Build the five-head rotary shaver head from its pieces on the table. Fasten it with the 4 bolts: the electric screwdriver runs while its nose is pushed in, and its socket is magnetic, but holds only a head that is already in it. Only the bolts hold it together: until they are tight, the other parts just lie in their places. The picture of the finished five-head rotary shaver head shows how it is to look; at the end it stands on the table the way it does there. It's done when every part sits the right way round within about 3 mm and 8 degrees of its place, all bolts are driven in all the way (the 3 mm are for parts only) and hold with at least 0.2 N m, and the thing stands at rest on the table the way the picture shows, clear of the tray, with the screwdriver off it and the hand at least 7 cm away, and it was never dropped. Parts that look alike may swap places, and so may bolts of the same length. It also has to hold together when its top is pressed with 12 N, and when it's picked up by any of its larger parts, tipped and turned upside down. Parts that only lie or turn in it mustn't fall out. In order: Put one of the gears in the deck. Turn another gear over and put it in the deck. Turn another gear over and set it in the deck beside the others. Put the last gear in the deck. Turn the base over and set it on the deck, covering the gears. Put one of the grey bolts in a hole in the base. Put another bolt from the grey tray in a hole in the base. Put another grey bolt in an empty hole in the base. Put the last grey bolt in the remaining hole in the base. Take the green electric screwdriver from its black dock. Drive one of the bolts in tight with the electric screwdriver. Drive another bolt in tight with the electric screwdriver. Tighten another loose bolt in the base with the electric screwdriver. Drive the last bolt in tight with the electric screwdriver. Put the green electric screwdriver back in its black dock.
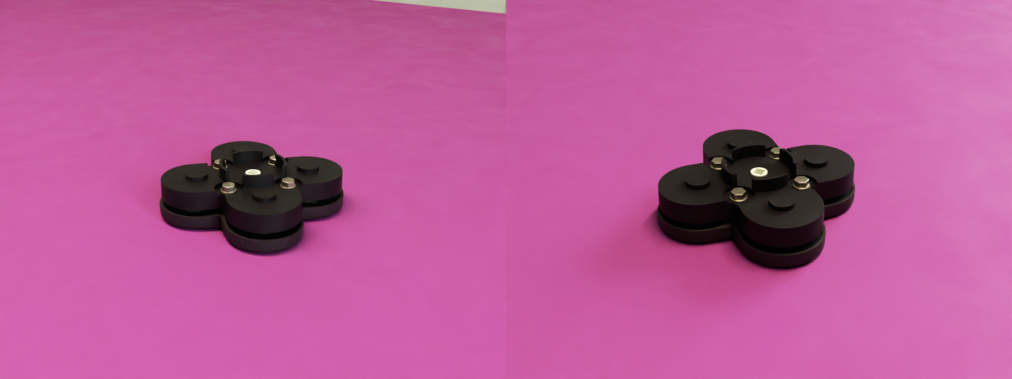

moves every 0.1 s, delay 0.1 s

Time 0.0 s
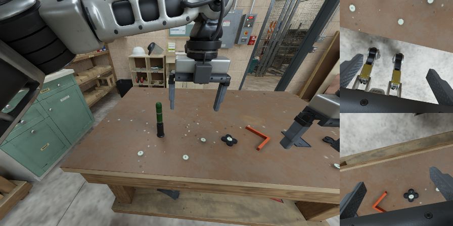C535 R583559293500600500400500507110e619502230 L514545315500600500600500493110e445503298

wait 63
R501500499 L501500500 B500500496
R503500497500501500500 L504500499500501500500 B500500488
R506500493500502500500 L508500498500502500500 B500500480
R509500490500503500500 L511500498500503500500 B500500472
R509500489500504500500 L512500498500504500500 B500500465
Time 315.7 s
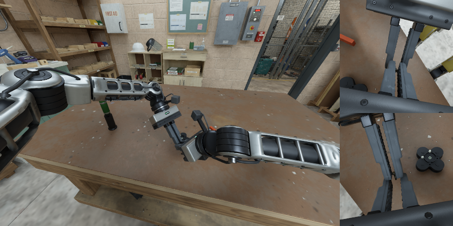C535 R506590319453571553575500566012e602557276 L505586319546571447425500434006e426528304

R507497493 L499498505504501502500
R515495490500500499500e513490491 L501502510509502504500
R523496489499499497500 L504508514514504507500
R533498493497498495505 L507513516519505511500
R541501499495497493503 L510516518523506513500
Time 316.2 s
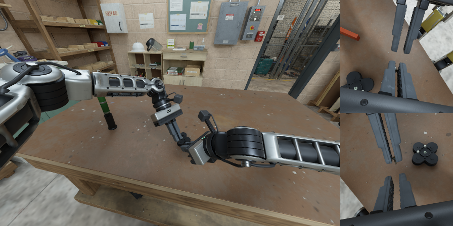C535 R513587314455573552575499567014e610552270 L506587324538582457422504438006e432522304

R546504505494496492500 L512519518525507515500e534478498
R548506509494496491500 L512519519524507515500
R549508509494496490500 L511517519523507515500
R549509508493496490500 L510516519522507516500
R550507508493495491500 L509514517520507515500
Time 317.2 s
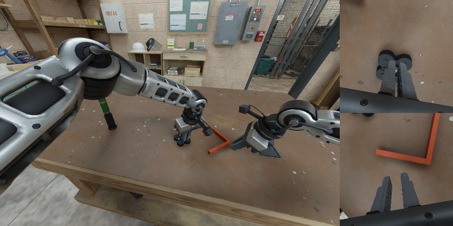C535 R565594322475593527561493579018e623542250 L515604339493599515409500458006e461518301

R550509507493495491500
R550508508493495491503
R550504509493495492500
R550504508493495492500
R550504509492495492500
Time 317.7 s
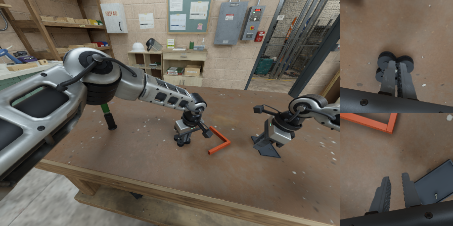C535 R592598327488598513553496585021e622542252 L515605339494599515409500458006e460519302

R549506509492495492500e494497515
R542508507494496493500
R534510505495497494504
R520511503497498496500
R510510502499498498497
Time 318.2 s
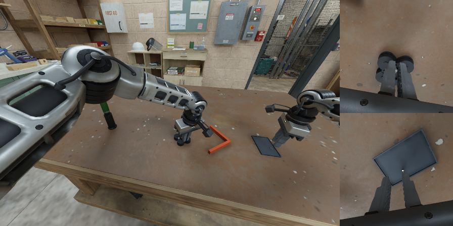C535 R614601330499600500546500589025e619541259 L515604339494599515409500458006e460519302

R503505501500499499500
hold
hold
R500500500
hold
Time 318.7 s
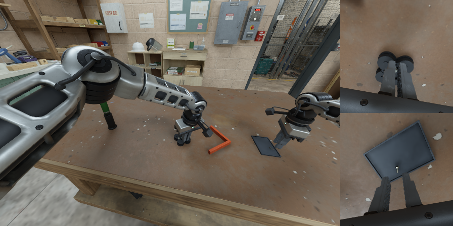C535 R615603331500600500545500589022e619541259 L515604339494599515409500458006e460519302

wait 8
L500501500
L501504499
L501505499
L501504500
L500503500
L501503499
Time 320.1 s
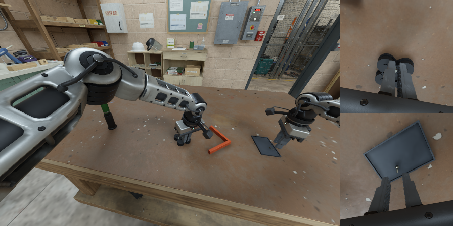C535 R615603331500600500545500589022e619541259 L515605339493599515409500458006e461520302

L501503498498500500500
L501502498496500499500
L500501499492500496500
L500500500487500493500
L500500501484500492500
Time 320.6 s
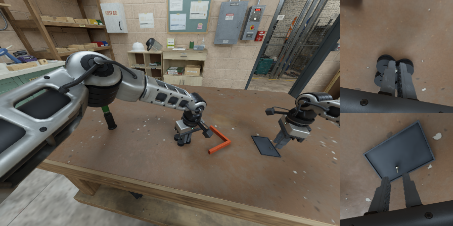C535 R615603331500600500545500589022e619541259 L515606339497600507409500458006e458523303

L499501502483500493500
L499501502488500495500
L500501502495500497500
L500500501499500499500
hold
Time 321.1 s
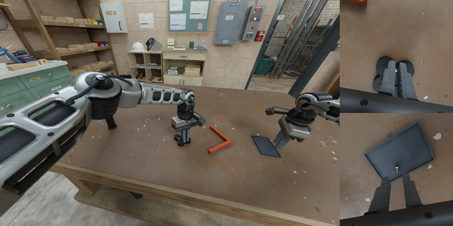C535 R615603331500600500545500589022e619541259 L515606339507599486409500458006e457531304

hold
hold
hold
hold
hold
